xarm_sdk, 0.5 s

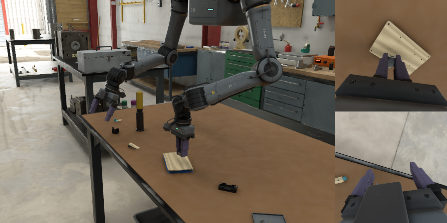R 522 -219 130, 47 3 -88, 45 -87 22, 94. L 321 223 62, 0 0 -100, 9 -100 0, 19. Base. Camera 944 1218 594, -47 -84 -29, -87 49 1
right.set_servo_cartesian([521.6, -218.5, 130.2, 166.2, -24.8, 33.4])
right.set_gripper_position(850)
left.set_servo_cartesian([321.0, 223.2, 62.3, 179.9, -0.2, 5.1])
left.set_gripper_position(170)
base.move(0.0, 0.0, 0.0)

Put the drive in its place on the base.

right.set_servo_cartesian([521.7, -218.6, 130.2, 166.2, -24.9, 33.4])
left.set_servo_cartesian([292.0, 170.5, 51.8, 180.2, -0.3, -20.3])
left.set_gripper_position(97)
base.move(0.1, -0.2, 0.0)
